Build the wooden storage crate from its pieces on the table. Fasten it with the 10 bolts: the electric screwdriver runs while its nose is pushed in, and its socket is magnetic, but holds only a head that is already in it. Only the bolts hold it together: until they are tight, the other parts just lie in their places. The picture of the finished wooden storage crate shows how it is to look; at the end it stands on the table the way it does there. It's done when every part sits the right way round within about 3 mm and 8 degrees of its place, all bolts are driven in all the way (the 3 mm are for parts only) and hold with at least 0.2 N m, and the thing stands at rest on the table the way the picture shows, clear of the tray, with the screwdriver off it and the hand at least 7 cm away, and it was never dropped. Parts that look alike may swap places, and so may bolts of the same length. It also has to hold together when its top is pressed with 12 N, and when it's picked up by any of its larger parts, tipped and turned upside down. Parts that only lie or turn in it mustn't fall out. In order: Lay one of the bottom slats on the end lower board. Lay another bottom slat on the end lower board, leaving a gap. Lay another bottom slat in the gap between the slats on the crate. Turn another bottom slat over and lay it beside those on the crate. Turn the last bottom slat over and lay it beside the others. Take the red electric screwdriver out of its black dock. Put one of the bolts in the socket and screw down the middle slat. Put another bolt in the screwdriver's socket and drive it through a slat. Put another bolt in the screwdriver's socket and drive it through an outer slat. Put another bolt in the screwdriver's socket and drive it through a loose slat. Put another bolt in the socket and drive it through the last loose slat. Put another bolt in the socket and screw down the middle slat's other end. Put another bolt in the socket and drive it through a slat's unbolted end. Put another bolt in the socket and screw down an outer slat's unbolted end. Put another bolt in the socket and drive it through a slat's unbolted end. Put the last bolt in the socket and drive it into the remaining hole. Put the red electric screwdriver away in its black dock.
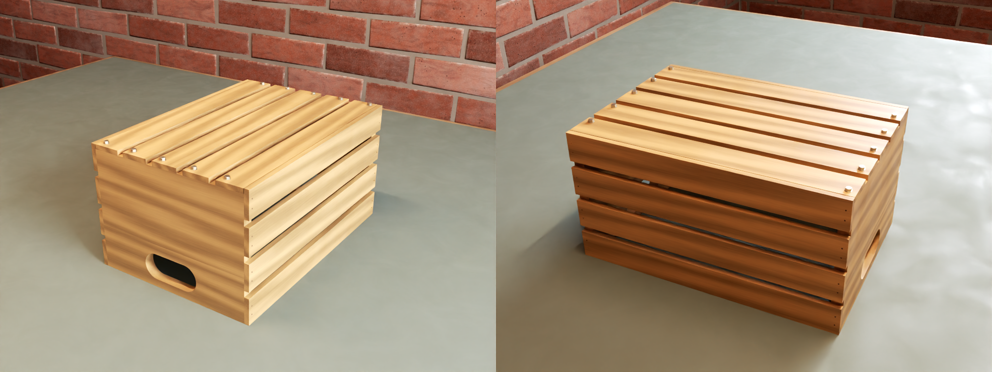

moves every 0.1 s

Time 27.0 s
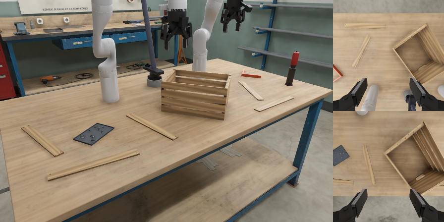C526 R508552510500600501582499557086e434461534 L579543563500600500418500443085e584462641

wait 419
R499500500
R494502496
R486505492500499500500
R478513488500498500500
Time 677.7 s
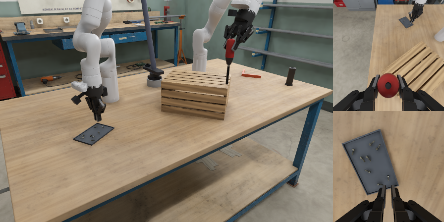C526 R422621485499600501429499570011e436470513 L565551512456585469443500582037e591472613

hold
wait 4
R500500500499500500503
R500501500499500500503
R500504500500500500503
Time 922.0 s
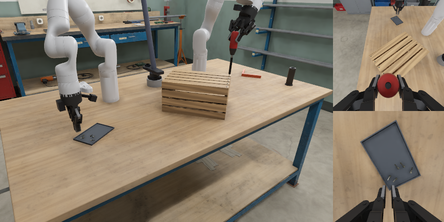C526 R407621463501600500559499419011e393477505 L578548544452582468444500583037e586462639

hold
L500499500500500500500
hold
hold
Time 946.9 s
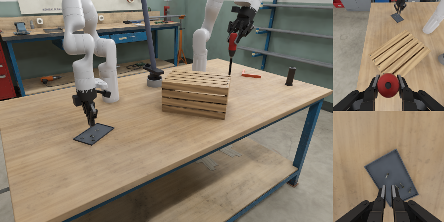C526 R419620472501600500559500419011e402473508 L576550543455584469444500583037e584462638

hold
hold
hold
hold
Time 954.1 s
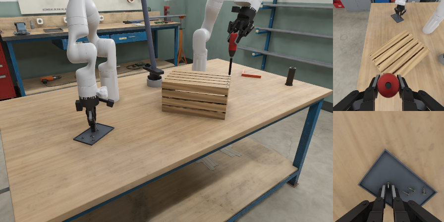C526 R420629475501600499522499403011e408476502 L576550543454583469444500583037e584462638

hold
hold
hold
hold
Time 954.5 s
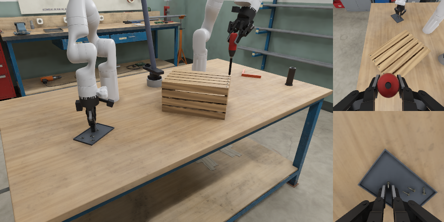C526 R420629475501600499522499403011e408476502 L576550543454583469444500583037e584462638

hold
hold
L500507500
hold
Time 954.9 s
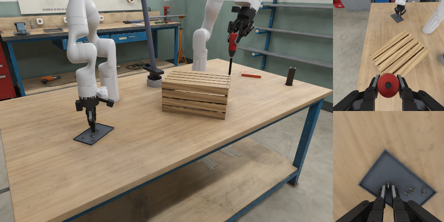C526 R420629475501600499522499403011e408476502 L576550543454583469444500583037e584462638

hold
hold
L501506501
hold
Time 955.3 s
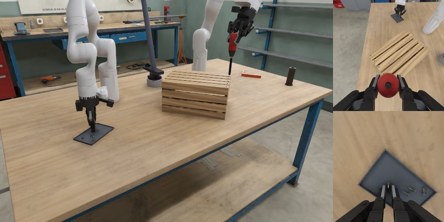C526 R420629475501600499522499403011e408476502 L576550543454583469444500583037e584462638

hold
hold
hold
hold
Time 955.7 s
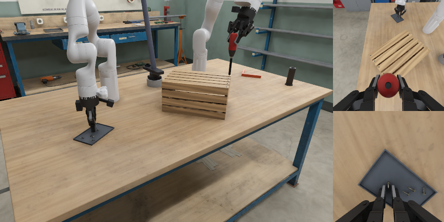C526 R420629475501600499522499403011e408476502 L576550543454583469444500583037e584462638

hold
hold
hold
L501507500
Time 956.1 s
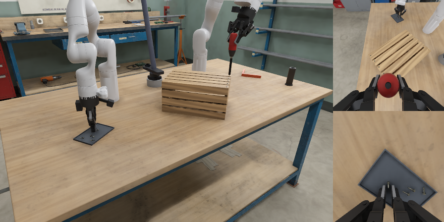C526 R420629475501600499522499403011e408476502 L576550543454583469444500583037e584462638

hold
hold
hold
hold
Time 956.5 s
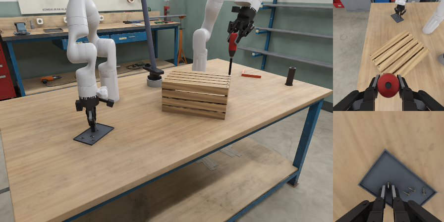C526 R420629475501600499522499403011e408476502 L576550543454583469444500583037e584462638

hold
hold
hold
hold
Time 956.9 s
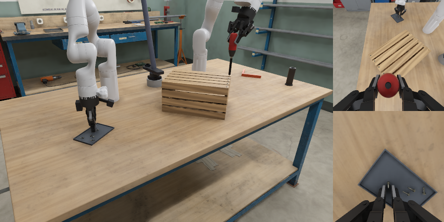C526 R420629475501600499522499403011e408476502 L576550543454583469444500583037e584462638

hold
hold
hold
hold
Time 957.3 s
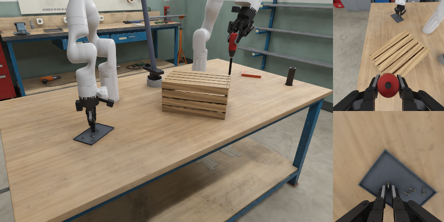C526 R420629475501600499522499403011e408476502 L576550543454583469444500583037e584462638

hold
hold
hold
hold
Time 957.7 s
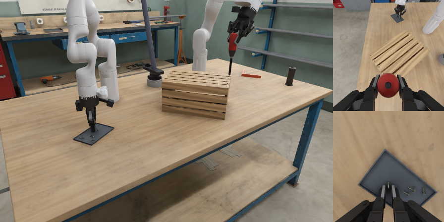C526 R420629475501600499522499403011e408476502 L576550543454583469444500583037e584462638

hold
hold
hold
L500506501
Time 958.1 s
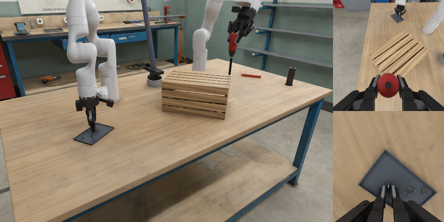C526 R420629475501600499522499403011e408476502 L576550543454583469444500583037e584462638

hold
hold
L501506500
hold
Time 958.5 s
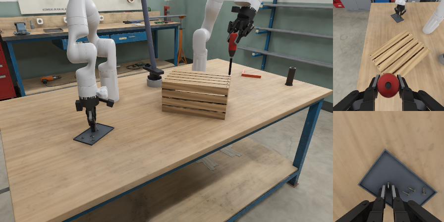C526 R420629475501600499522499403011e408476502 L576550543454583469444500583037e584462638

R500500500500500500495
R499500500500500500495
R499500500500500500495
hold
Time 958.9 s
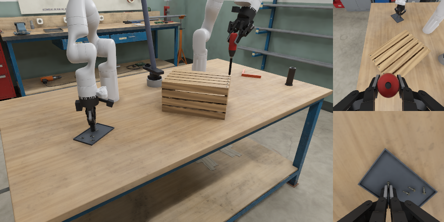C526 R419629475501600499522499403002e408476502 L576550543454583469444500583037e584462638

hold
hold
L501507501
hold
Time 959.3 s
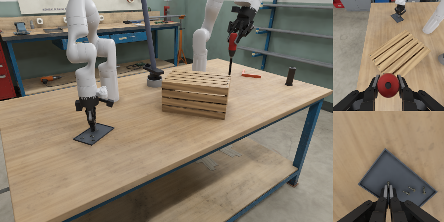C526 R419629475501600499522499403002e408476502 L576550543454583469444500583037e584462638

hold
hold
hold
hold
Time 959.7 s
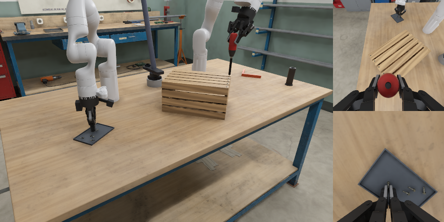C526 R419629475501600499522499403002e408476502 L576550543454583469444500583037e584462638

hold
hold
hold
hold
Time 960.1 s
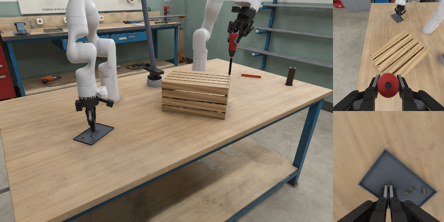C526 R419629475501600499522499403002e408476502 L576550543454583469444500583037e584462638

hold
hold
hold
hold
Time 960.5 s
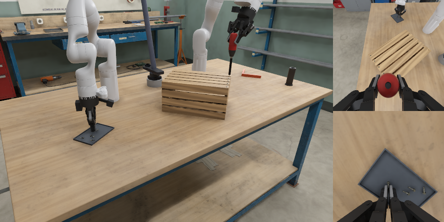C526 R419629475501600499522499403002e408476502 L576550543454583469444500583037e584462638

hold
hold
hold
hold
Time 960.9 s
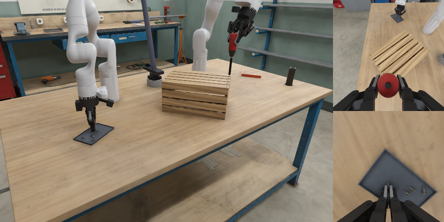C526 R419629475501600499522499403002e408476502 L576550543454583469444500583037e584462638

hold
hold
hold
hold
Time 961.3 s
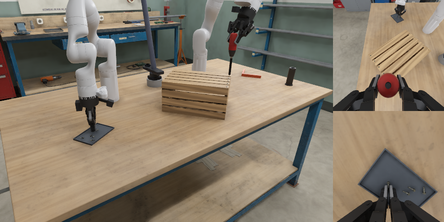C526 R419629475501600499522499403002e408476502 L576550543454583469444500583037e584462638

hold
hold
hold
hold
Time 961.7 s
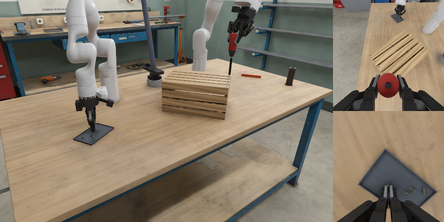C526 R419629475501600499522499403002e408476502 L576550543454583469444500583037e584462638

hold
L501506500
hold
hold
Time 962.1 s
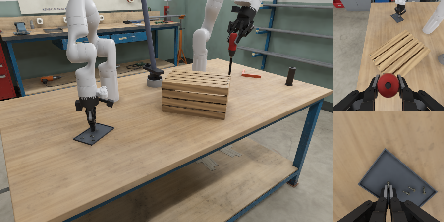C526 R419629475501600499522499403002e408476502 L576550543454583469444500583037e584462638

hold
hold
hold
hold
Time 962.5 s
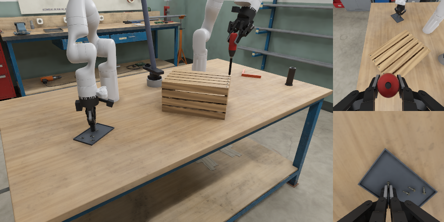C526 R419629475501600499522499403002e408476502 L576550543454583469444500583037e584462638

hold
hold
hold
hold
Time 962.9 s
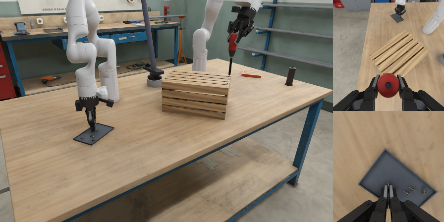C526 R419629475501600499522499403002e408476502 L576550543454583469444500583037e584462638

hold
L500507501
hold
hold
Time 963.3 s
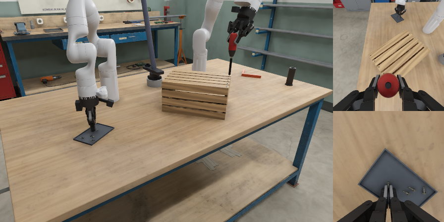C526 R419629475501600499522499403002e408476502 L576550543455583469444501583037e584462638

hold
hold
hold
hold
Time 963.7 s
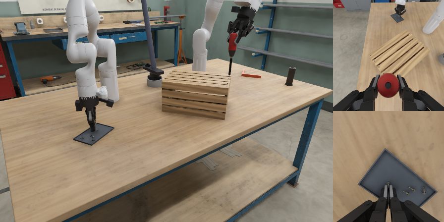C526 R419629475501600499522499403002e408476502 L576550543455583469444501583037e584462638

hold
hold
hold
hold
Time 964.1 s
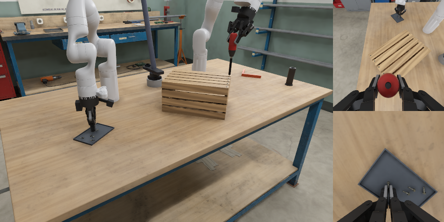C526 R419629475501600499522499403002e408476502 L576550543455583469444501583037e584462638

hold
hold
hold
hold
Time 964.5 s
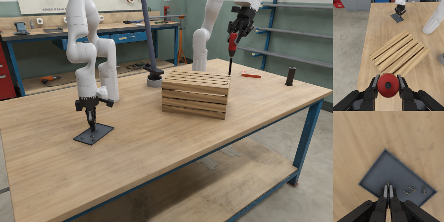C526 R419629475501600499522499403002e408476502 L576550543454583469444500583037e584462638

hold
hold
hold
L501506500
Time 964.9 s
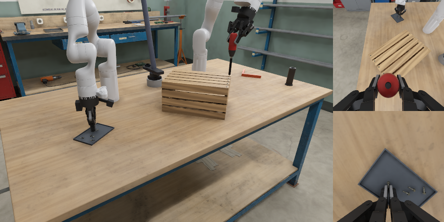C526 R419629475501600499522499403002e408476502 L576550543455583469444500583037e584462638

hold
hold
hold
hold
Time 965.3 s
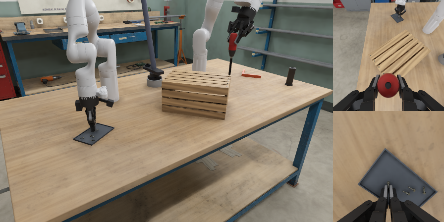C526 R419629475501600499522499403002e408476502 L576550543454583469444500583037e584462638

hold
hold
hold
hold
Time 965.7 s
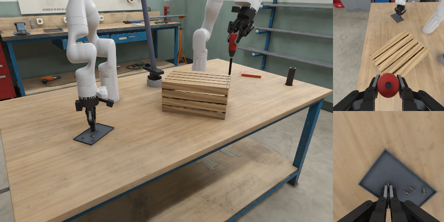C526 R419629475501600499522499403002e408476502 L576550543454583469444500583037e584462638

hold
hold
hold
hold
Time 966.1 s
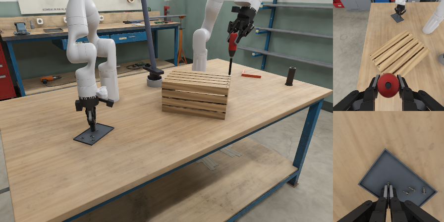C526 R419629475501600499522499403002e408476502 L576550543454583469444500583037e584462638

hold
hold
hold
hold
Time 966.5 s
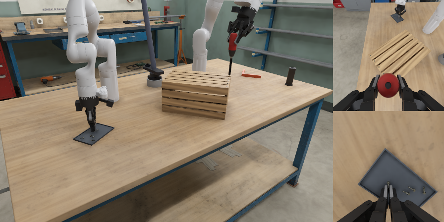C526 R419629475501600499522499403002e408476502 L576550543454583469444500583037e584462638

L501507501
hold
hold
hold
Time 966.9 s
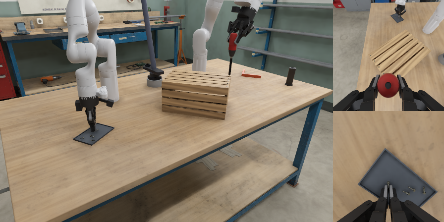C526 R419629475501600499522499403002e408476502 L576550543454583469444500583037e584462638

hold
hold
hold
hold
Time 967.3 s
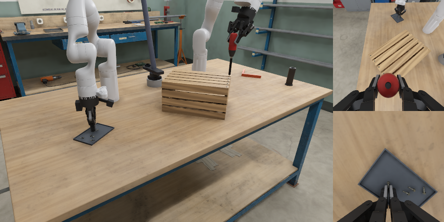C526 R419629475501600499522499403002e408476502 L576550543454583469444500583037e584462638

hold
hold
hold
hold
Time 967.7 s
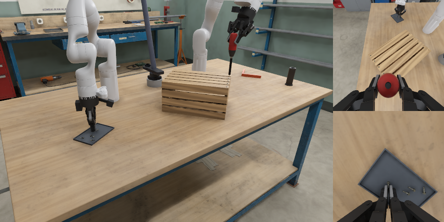C526 R419629475501600499522499403002e408476502 L576550543454583469444500583037e584462638

hold
hold
hold
hold
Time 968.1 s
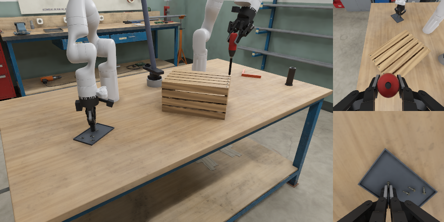C526 R419629475501600499522499403002e408476502 L576550543454583469444500583037e584462638

hold
R500500500500500500505
hold
hold
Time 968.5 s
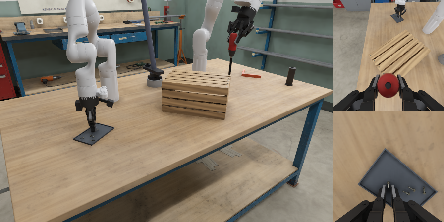C526 R419629475501600499522499403011e408476502 L576550543454583469444500583037e584462638

hold
hold
hold
hold
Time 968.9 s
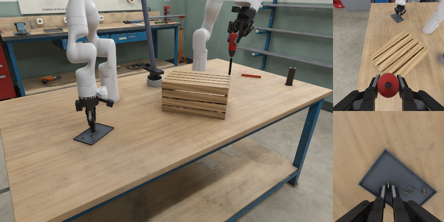C526 R419629475501600499522499403011e408476502 L576550543454583469444500583037e584462638

hold
hold
hold
hold
